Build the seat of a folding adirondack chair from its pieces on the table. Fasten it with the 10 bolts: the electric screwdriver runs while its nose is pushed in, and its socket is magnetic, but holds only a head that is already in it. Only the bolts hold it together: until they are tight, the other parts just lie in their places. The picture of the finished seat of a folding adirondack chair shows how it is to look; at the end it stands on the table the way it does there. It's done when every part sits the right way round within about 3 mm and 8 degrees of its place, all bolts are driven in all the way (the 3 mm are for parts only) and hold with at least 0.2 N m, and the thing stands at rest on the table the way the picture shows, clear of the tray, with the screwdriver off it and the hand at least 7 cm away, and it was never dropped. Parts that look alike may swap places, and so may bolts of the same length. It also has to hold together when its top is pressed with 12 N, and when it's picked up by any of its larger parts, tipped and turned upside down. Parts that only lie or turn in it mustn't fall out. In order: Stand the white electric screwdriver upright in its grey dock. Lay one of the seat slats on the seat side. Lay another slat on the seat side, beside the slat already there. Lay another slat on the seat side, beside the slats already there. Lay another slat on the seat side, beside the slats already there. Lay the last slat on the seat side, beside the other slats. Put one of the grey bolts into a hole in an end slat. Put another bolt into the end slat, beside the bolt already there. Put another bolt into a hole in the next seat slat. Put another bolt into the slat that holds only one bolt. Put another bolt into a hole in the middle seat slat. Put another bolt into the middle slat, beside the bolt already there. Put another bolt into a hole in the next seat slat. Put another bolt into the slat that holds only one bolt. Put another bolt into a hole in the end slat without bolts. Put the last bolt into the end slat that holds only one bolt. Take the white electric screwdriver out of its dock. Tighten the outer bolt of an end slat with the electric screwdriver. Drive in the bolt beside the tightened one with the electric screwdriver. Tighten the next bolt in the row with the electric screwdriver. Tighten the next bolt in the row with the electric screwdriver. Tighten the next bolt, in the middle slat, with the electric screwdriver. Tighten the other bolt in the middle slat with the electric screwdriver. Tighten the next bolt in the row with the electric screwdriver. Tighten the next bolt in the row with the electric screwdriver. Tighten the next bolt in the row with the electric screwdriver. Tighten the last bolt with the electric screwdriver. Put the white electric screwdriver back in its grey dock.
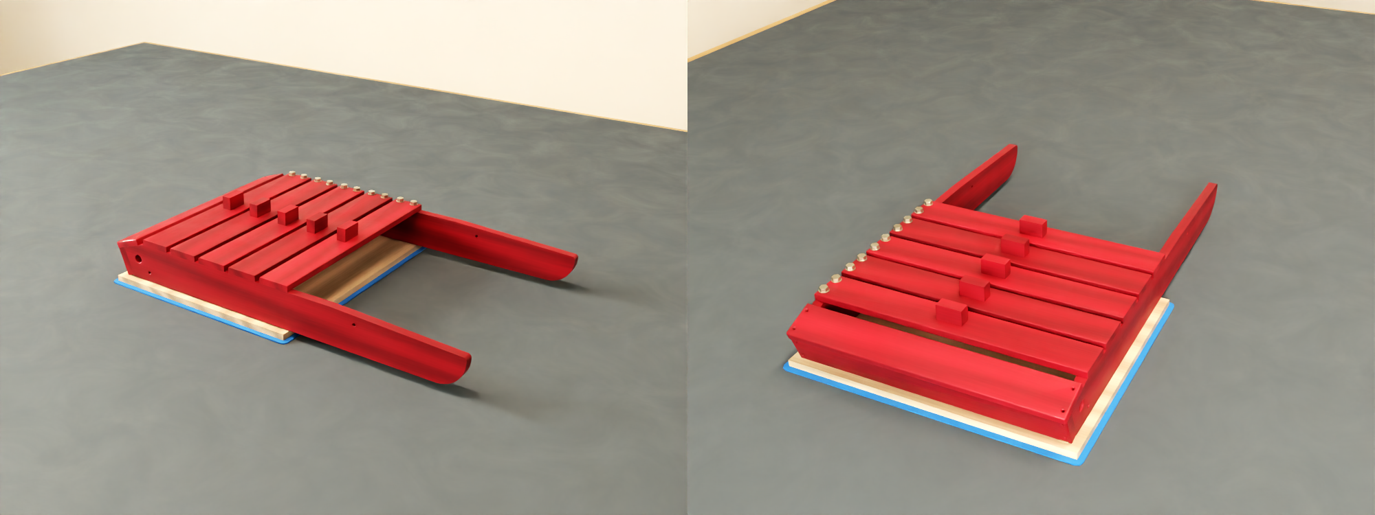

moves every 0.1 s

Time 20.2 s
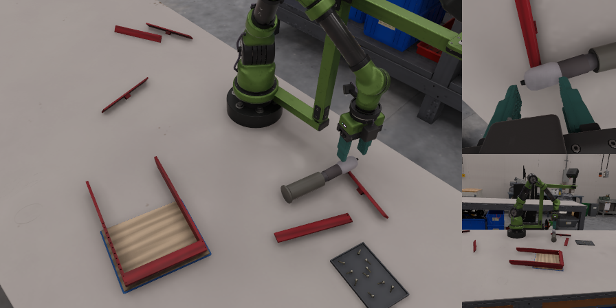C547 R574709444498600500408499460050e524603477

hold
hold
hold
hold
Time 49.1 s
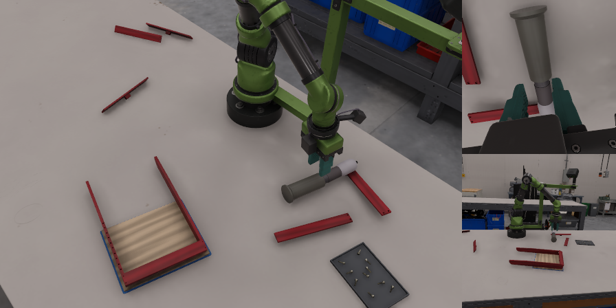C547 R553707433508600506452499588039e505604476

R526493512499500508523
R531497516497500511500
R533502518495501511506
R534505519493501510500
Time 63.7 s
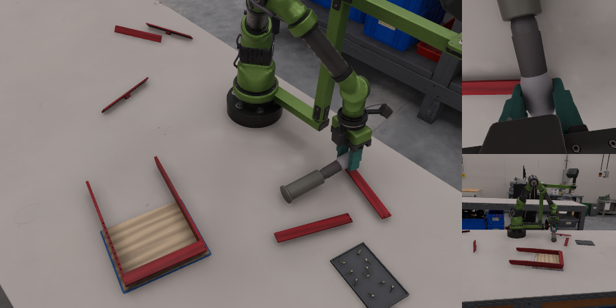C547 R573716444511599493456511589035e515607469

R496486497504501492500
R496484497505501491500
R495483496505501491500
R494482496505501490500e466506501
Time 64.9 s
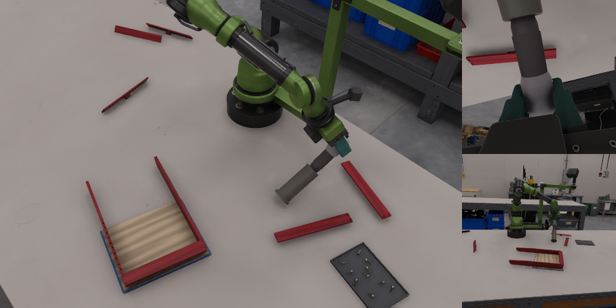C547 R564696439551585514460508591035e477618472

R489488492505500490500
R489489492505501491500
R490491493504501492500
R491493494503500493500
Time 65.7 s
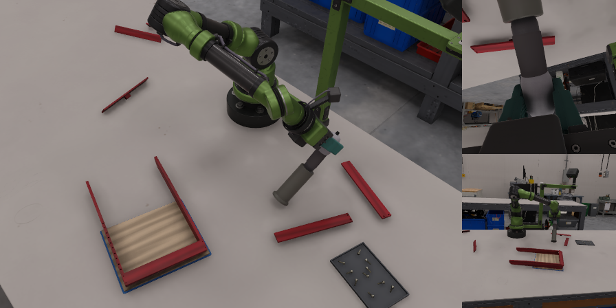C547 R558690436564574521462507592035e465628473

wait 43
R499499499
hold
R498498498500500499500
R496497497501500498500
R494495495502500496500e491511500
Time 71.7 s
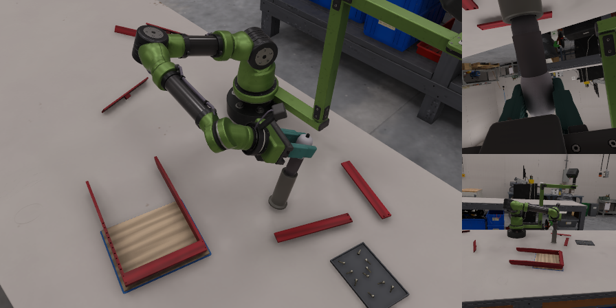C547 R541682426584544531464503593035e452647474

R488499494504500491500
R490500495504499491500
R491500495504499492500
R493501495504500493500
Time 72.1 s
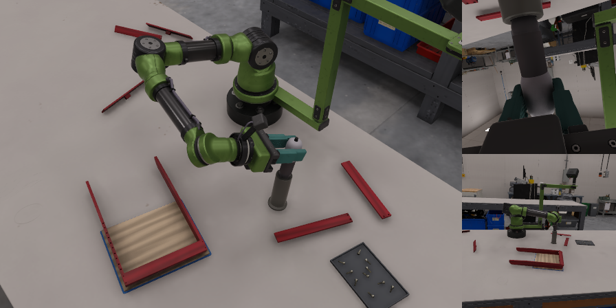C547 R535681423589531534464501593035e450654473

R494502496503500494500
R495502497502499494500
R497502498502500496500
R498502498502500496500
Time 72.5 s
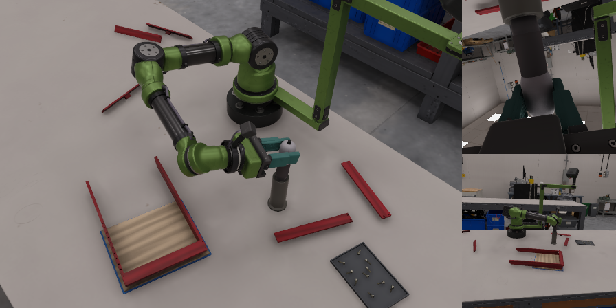C547 R532681422591524534465500594035e449658473

R499501498502500496500
R500501499502499496500
R500500499501499495500e499512498
R500500499501500496500
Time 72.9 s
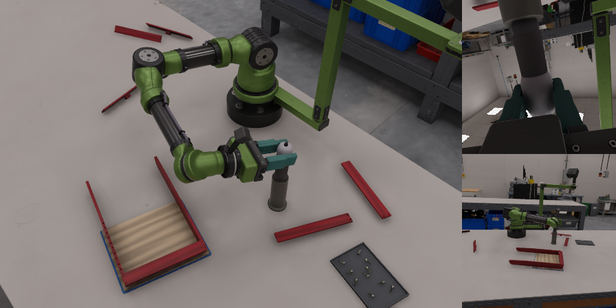C547 R531681421592519536464499593035e449661472

R501500499500500497500
R501500499500500498500
hold
hold
R502500500
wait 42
R502501500499500499527
hold
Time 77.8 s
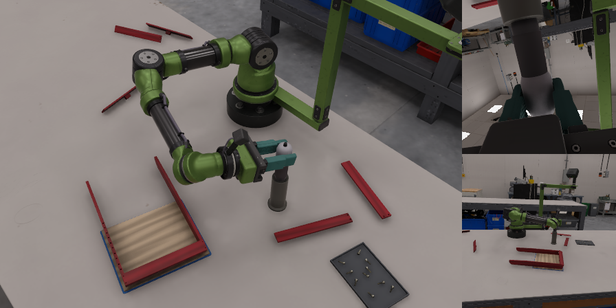C547 R531681421592517536464499593035e449662472

hold
hold
hold
hold
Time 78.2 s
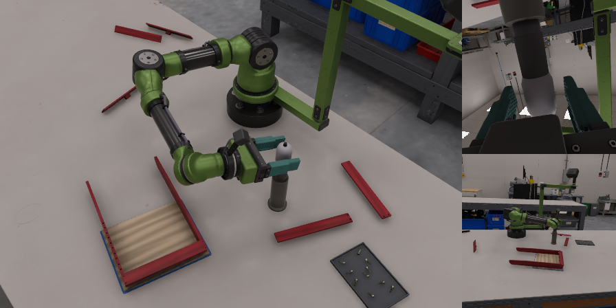C547 R531681421592517536464500593062e449663472

R498499499
R495498498
R491498496
R487497495
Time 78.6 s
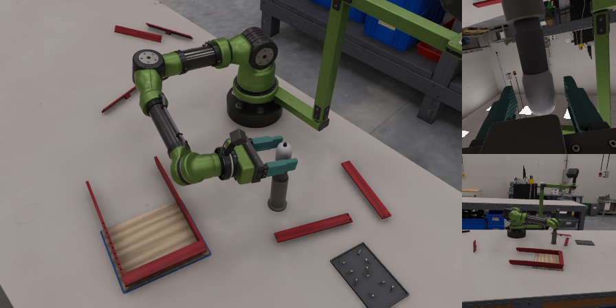C547 R529681420592517536464500593062e449663472

R483497493
R479497493
R476496492e500503500
R475495492
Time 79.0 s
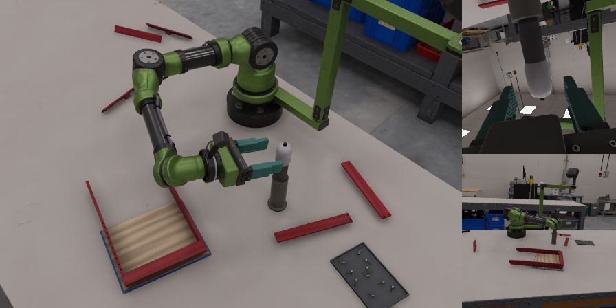C547 R520679417592517535464500593062e449663472

R474495491499500502503
R472498489497500508500
R471501489494500516497
R473505490491500523500
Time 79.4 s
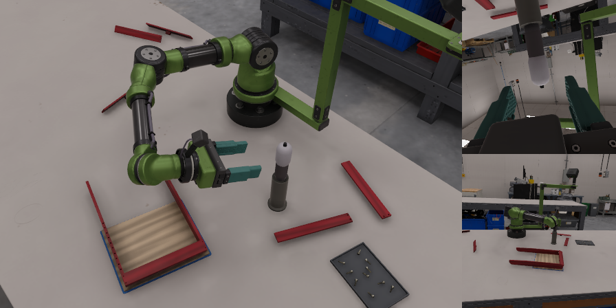C547 R508678413589529534464500593065e451657470

R474509490490500528492e510469500
R474510490489500529500
R472509490489500529500
R470509489489500530500
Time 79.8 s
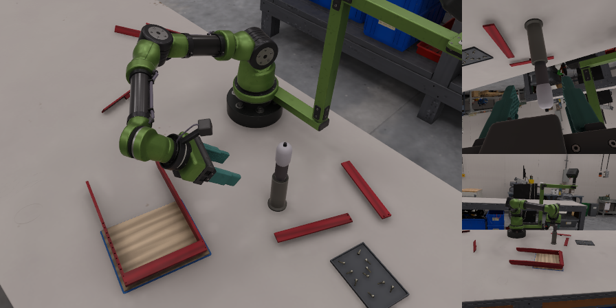C547 R496682408569568526465500594057e455644471

R469508488489500530496
R469508488488500530500e510476507
R470507488488500529500
R471506489489501528500
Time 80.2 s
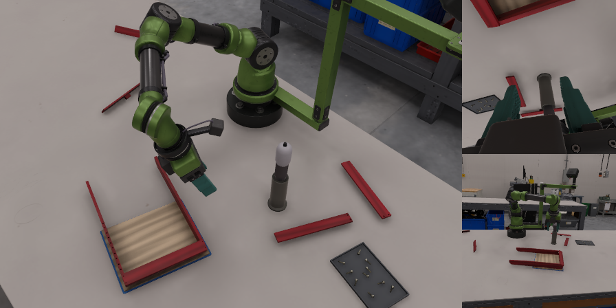C547 R483686403532594512465500594053e460632474

R474504491491501526497
R479502493493500520507
R486500495495500513500e502494504
hold
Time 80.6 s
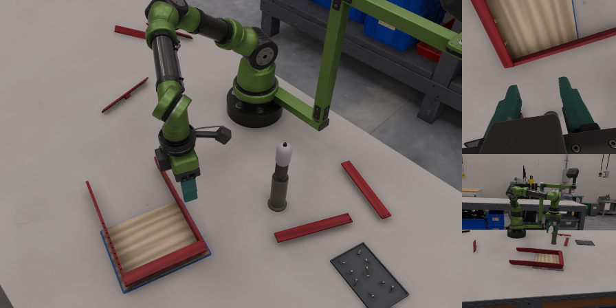C547 R474687400502600501466499594050e464626476

R499500500499500501500
hold
hold
hold
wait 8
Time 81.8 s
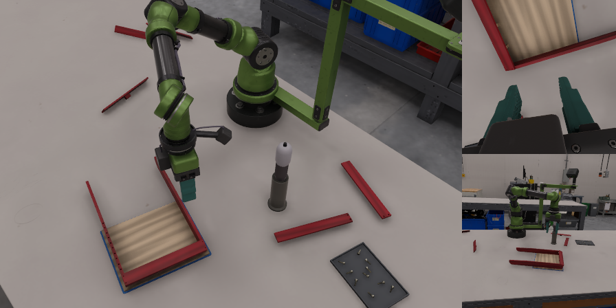C547 R474687400501600501466500594050e463627477

Re508492500
R500501500e516483500
Re520481500
Re521482499
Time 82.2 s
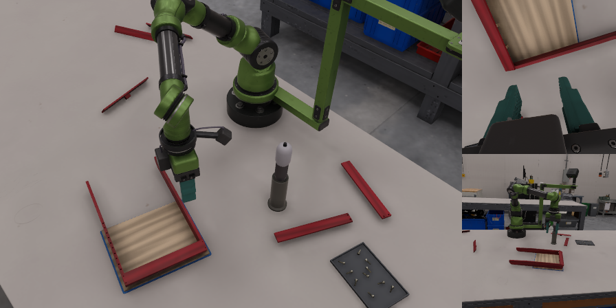C547 R474687400501600501466500594050e469621477

Re521483498
Re521485497
Re521487497
Re521488496
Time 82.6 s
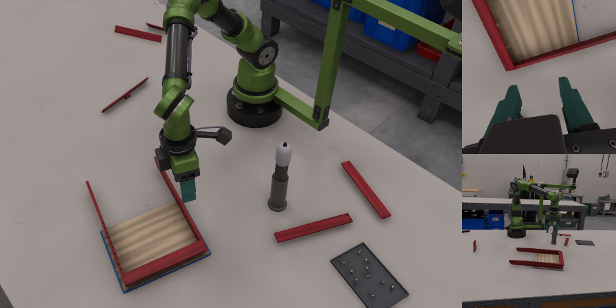C547 R474687400501600500466500594050e478614476

Re521490496
Re521491495
Re520493495
R500499500
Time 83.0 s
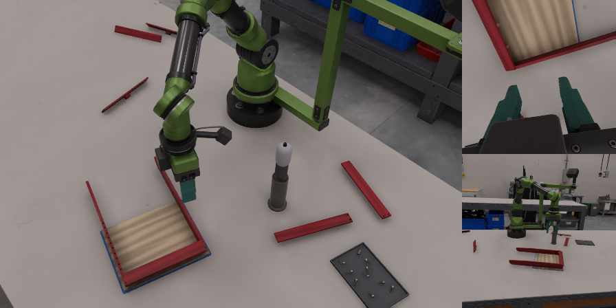C547 R474687400501600500466500594050e487610474

hold
hold
hold
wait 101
R497501504500503500500
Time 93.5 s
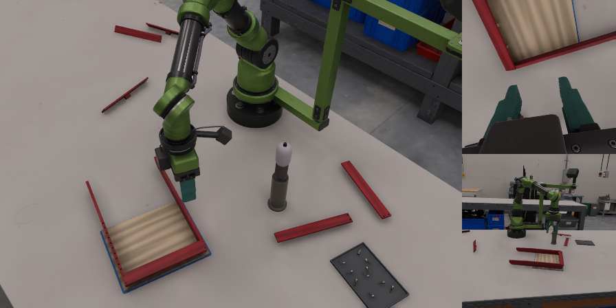C547 R474687400501600500466500594050e487610474

R491502512501508500500
R483504523501515500500
R477505534501521499500
R473507540501525499500
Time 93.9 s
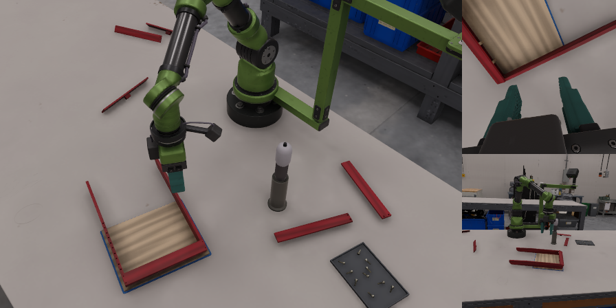C547 R467688409502600501486499599050e488607480

R473508541501527499500
R472509541501528499500
R470508542501529500500
R471508543501529500500
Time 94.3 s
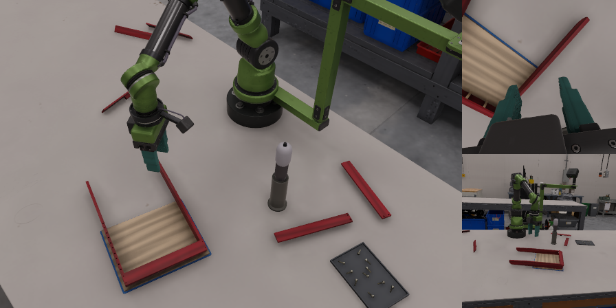C547 R455692427503600501528498596050e489603488

R474509544501528500500
R474510544501528500500
R472510544501529500500
R471511545501529500500
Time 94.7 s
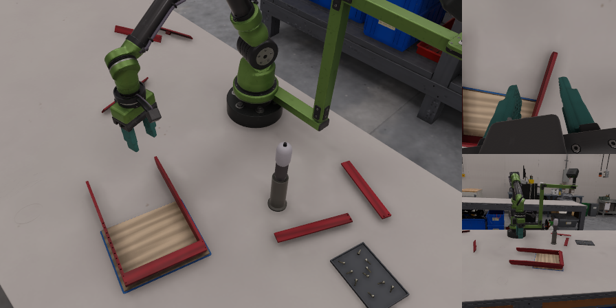C547 R443696446504600501566497575050e489602494

R472511546501529500500
R474511545501529500500
R475510544501529500500
R476509544500529501500
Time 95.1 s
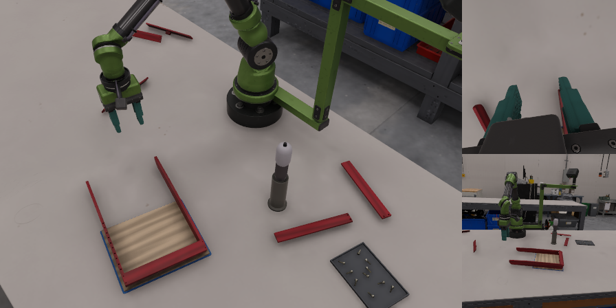C547 R431701466505600500591496540050e487602498

R475509545500530501500
R474508546501530501500
R475508546501530501500
R476509546501530501500e485506511
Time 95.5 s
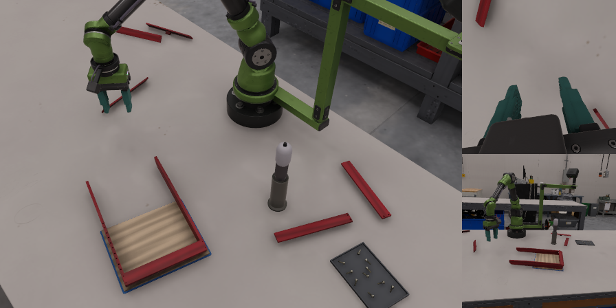C547 R421705486503600499600497496050e482604501

R475510545501530501500
R476510544501529501500
R478508541501527502500
R482506534501522502500
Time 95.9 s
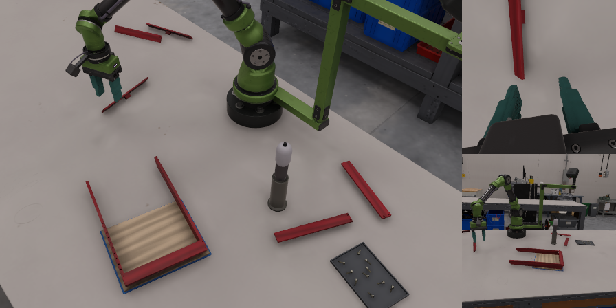C547 R410709505501600499589498454050e474608505

R487503523500515501500
R493501513500509501500
hold
R499500501
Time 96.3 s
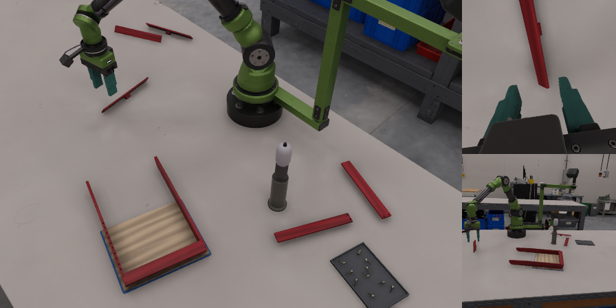C547 R407709512500600499580499440050e472609507

hold
hold
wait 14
R503503501501500502491
R508509505504500505500
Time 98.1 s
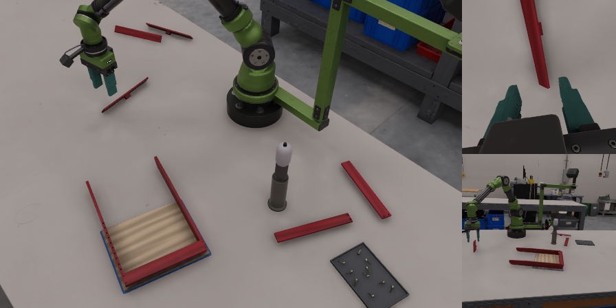C547 R407710512499600500581501441050e472609506

R512515508507500508481
R514518510508500510500
R512518509506500509494
R507517506504500506500
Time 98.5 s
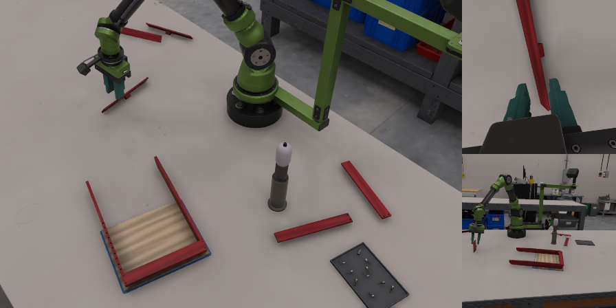C547 R412717516486599510579517442027e476607504

R502517504502500503500
R499517503
R498512503501500500485
R498504501
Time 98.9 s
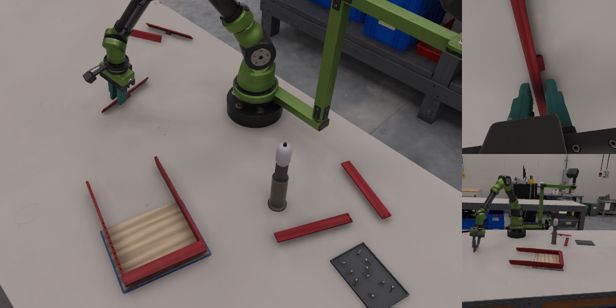C547 R412724517483598512579520442013e473609503

R499499500
R500498500
hold
hold
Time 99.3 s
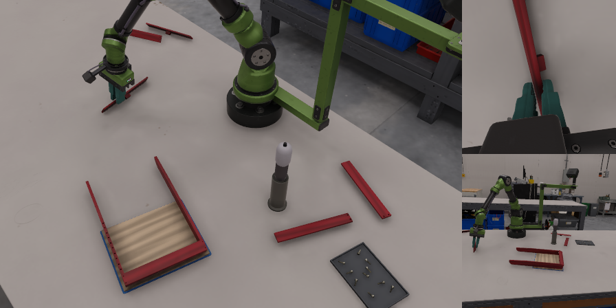C547 R412723517483598512579521442012e473609503

R500500500500500500488
hold
hold
hold
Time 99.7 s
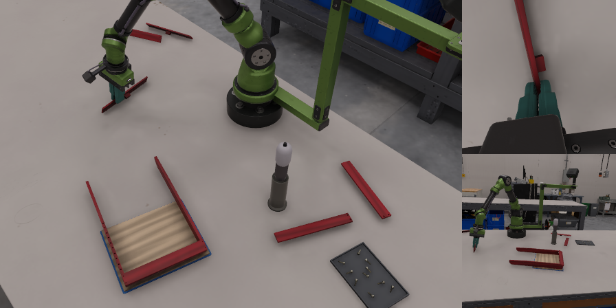C547 R412723517483598512579521442004e473609503

hold
hold
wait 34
R501496499
R502486498
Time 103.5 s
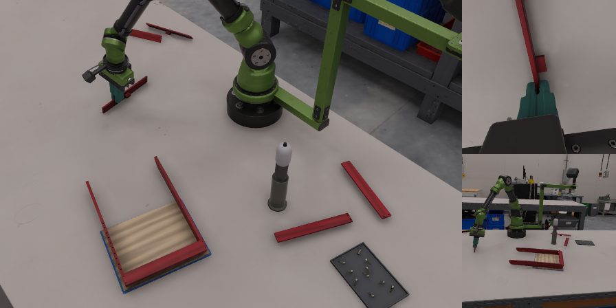C547 R412722517483598512579521442004e474609503

R505479494498499495500
R511482486496499484500
R516488479493499475500
R521494474489499470500e478514507
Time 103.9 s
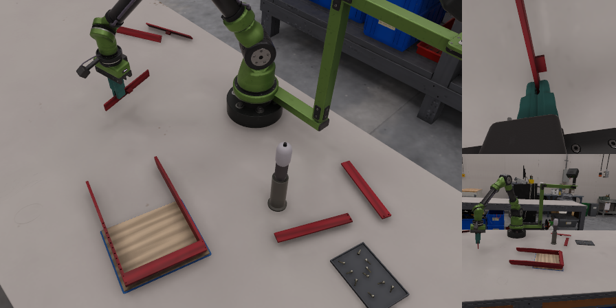C547 R416715512504600506582501442004e474608503

R522497471485500470500
R522498469483500471500
R521500468481501472500
R520501469479502474500
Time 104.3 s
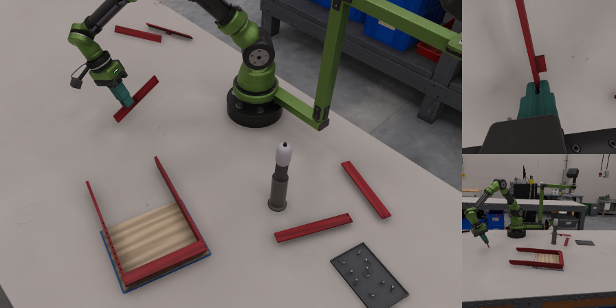C547 R426714498545588483572453449004e463617507

R518503472477503476500
R515506475478504479500
R511509481483504485500
R506512489490503492500
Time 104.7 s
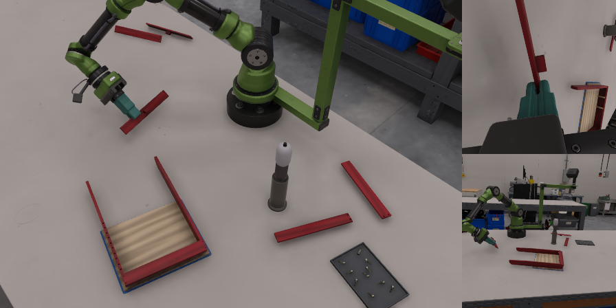C547 R432717488566561457551421466004e452629512

R503515495
R501516499
R500513500
hold
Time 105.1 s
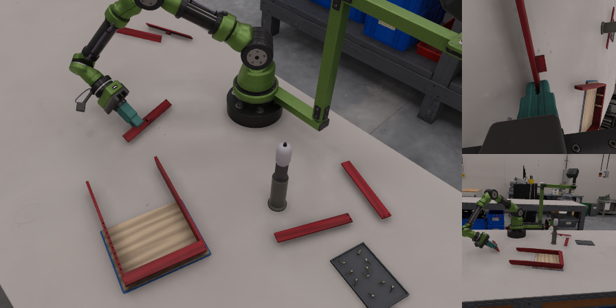C547 R433723487567558454548419468004e449634513

R500502500
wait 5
R500500500500500500515
R500500500500500500510
hold
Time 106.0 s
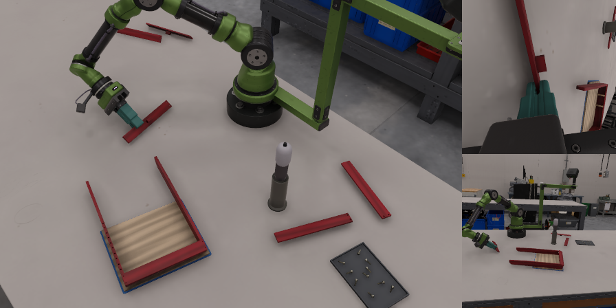C547 R433723487567559454549419467004e449634513

R500499500
Re500500504
hold
R499500502
